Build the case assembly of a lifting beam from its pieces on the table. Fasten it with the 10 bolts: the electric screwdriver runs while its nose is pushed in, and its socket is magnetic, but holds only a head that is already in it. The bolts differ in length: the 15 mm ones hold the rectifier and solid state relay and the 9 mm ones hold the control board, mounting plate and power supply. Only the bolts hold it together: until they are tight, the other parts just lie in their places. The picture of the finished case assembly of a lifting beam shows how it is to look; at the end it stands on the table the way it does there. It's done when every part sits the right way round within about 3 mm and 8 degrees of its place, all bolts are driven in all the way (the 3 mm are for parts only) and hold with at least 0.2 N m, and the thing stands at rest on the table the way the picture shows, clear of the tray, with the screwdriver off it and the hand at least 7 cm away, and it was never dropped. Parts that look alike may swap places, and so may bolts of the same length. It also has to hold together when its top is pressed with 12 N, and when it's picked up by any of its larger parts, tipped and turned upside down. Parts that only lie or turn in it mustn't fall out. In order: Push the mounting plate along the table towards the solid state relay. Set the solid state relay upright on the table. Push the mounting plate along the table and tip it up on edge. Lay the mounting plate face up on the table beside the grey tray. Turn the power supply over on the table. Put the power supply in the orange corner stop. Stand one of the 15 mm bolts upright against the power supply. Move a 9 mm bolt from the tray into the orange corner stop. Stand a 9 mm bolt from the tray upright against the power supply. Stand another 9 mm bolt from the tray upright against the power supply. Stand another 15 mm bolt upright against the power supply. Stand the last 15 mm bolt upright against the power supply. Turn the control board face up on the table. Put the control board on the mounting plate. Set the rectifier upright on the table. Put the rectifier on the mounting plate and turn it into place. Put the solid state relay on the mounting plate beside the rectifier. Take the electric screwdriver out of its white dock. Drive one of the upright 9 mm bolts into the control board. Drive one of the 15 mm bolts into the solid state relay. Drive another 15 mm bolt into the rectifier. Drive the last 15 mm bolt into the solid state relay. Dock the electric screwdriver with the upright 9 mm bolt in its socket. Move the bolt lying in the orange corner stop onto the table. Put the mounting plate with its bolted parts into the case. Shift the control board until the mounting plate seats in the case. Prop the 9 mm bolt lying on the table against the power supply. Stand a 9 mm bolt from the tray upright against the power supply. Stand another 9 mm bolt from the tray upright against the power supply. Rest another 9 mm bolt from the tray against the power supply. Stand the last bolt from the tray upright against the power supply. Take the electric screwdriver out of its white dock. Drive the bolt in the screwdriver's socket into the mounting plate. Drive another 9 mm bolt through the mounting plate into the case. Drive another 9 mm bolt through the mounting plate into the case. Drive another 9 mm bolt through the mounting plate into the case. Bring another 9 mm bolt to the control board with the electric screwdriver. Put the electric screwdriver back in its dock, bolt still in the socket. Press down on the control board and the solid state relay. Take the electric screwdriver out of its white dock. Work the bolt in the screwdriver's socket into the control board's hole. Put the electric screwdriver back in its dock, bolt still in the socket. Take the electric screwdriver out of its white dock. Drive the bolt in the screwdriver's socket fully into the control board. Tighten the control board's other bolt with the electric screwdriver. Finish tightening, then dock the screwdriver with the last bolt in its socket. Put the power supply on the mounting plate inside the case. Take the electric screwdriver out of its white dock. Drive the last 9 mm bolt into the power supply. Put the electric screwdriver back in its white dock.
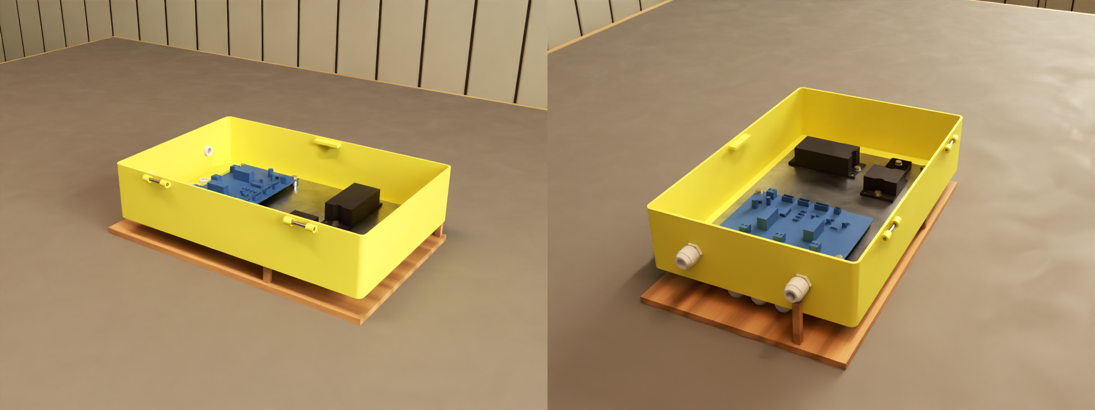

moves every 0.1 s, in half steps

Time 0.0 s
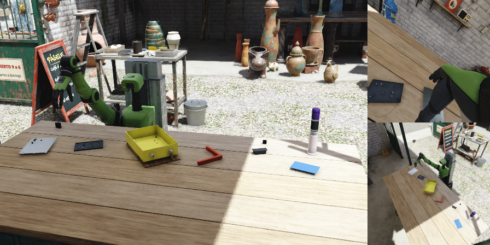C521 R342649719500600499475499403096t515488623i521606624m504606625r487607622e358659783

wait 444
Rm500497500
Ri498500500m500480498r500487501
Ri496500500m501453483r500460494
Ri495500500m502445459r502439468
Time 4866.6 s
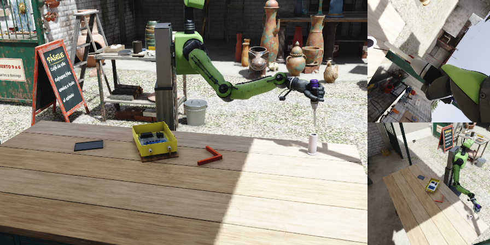C521 R653631658526508404596509526000t535564603i520536573m505535572r491531568e552640723

R500498504503500501500
R500498504
hold
Rt497511492i501506479
hold
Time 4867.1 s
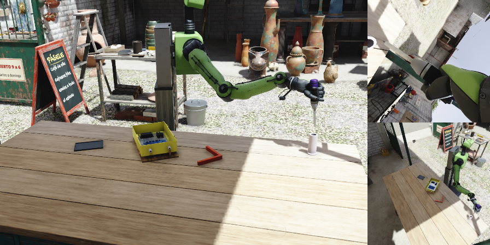C521 R653631658525508404596509526000t535564603i520536573m505535572r491531568e552640723

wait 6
Rt497511493
hold
hold
hold
Rt497511493
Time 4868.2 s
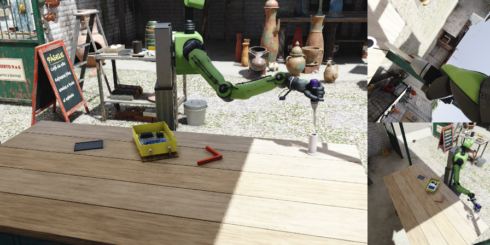C521 R653631658525508404596509526000t535564603i520536573m505535572r491531568e552640723

hold
hold
hold
hold
Rt497511493
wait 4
Rm501506479
hold
hold
hold
Rm500506479
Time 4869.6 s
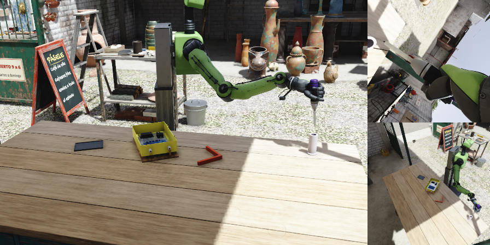C521 R653631658525508404596509526000t535564603i520536573m506535572r491531568e552640723

hold
hold
hold
hold
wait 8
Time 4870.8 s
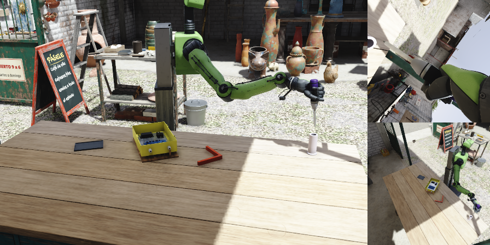C521 R653631658525508404596509526000t535564603i520536573m506535572r491531568e552640723

Rt498510493
hold
hold
hold
Rt498510494
hold
hold
hold
Rm500506479r500509478
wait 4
Rt498510493
hold
Rr499509479
hold
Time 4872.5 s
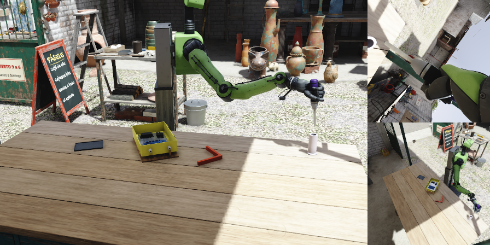C521 R653631658525508404596509526000t536564602i520536573m506535572r491530568e552640723

Rt498510494
hold
hold
hold
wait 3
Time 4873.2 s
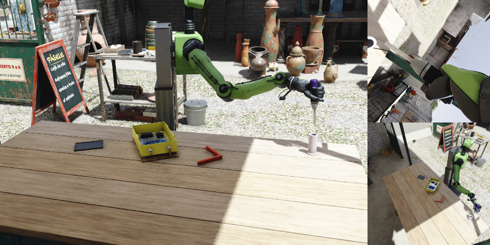C521 R653631658525508404596509526000t536564603i520536573m506535572r491530568e552640723

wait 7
Rt499510494i500506479
hold
hold
Rt498510493
hold
Rm499506479
hold
Rr499509479
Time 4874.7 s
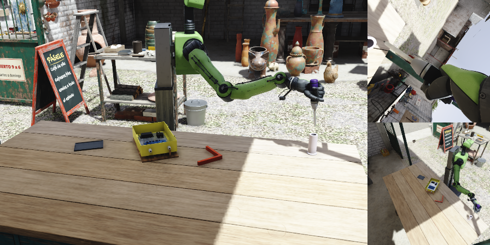C521 R653631658525508404596509526000t536564602i519536573m505535572r491530568e552640723

Rm500506479
hold
hold
Ri501506479
Rt497510494
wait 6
Rt498510494
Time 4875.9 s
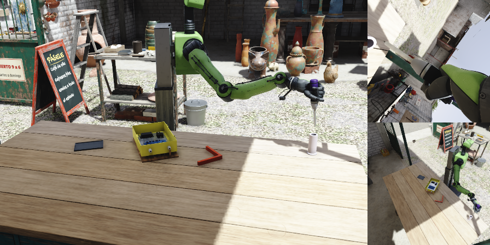C521 R653631658525508404596509526000t536564603i520536573m505535572r491530568e552640723

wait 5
Rm501506479
hold
hold
hold
hold
Rt498510493
Rm500506480
hold
hold
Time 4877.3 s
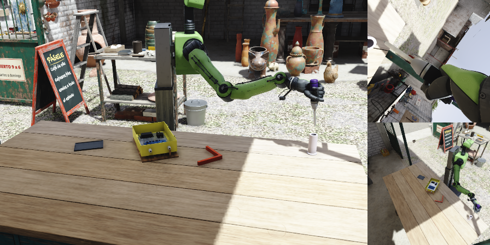C521 R653631658525508404596509526000t536564602i520536573m506535572r491530568e552640723

hold
hold
hold
hold
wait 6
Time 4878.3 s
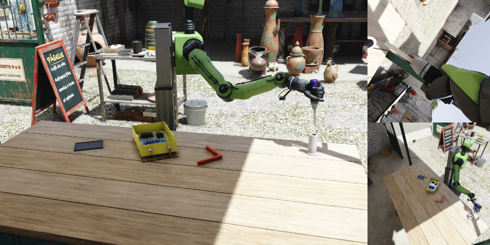C521 R653631658525508404596509526000t536564602i520536573m506535572r491530568e552640723

Rm499506480
hold
hold
Rt497510494
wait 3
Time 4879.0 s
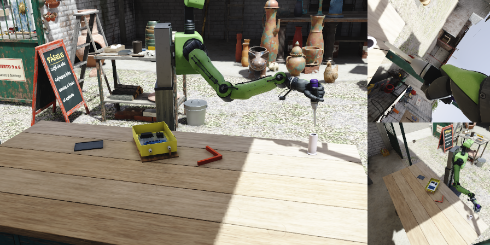C521 R653631658525508404596509526000t536564603i520536573m505535572r491530568e552640723

Rm500507480
hold
Rt498510494
hold
Rr499509480
hold
hold
hold
Rm501507480
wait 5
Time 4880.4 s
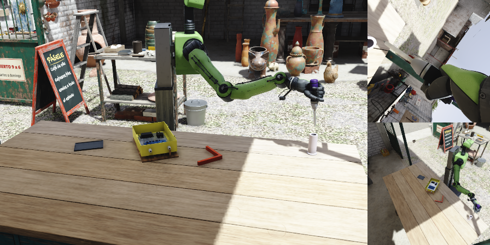C521 R653631658525508404596509526000t536564603i520536573m506535572r491530568e552640723

hold
Rt498510493m500507480
hold
hold
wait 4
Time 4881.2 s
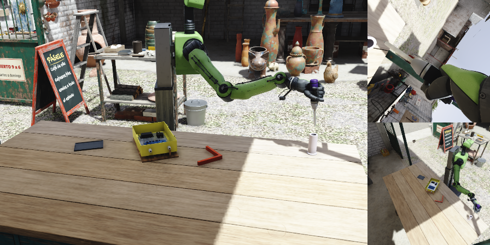C521 R653631658525508404596509526000t536564602i520536573m506535572r491530568e552640723

hold
hold
hold
hold
Rm499507480
hold
hold
hold
hold
hold
Rm500507480
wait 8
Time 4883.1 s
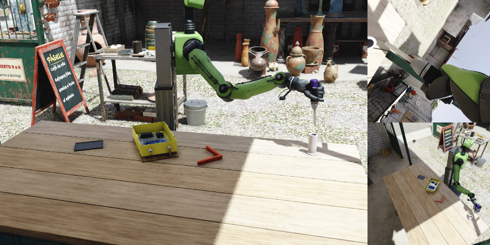C521 R653631658525508404596509526000t536564602i520536573m505535572r491530568e552640723

Rt497510494
Rm501507481
R502496504
R502486504
R500472504e501474502
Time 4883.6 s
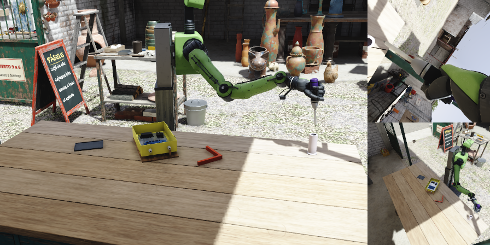C521 R653629658525508404596509526000t536564603i520536573m506535572r491530568e553640723

R500458504e498456501
R499446503t498510494e498440501
R500440504e499434503
R500434504m500507481e498426501
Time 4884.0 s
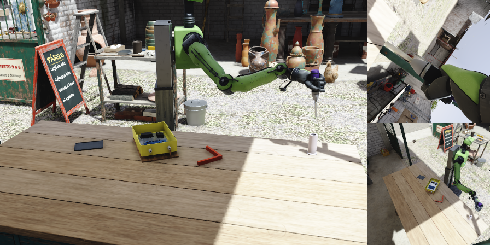C521 R653618658525508403596509525000t536564603i520536573m506535572r491530568e553631723

R500430504e496420502
R500430504e495414503
R500432504e495410503
R502442504e491412504
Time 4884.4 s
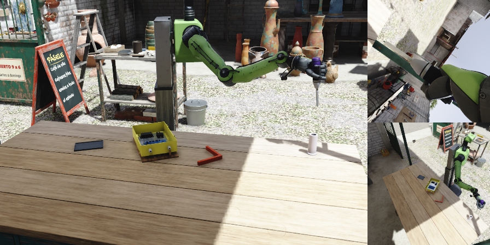C521 R653604658524507403597509524000t536564603i520536573m506535572r491530568e554619723

R502454504e488420503
R502468504e488432503
R499480503e488446503
Re490464502
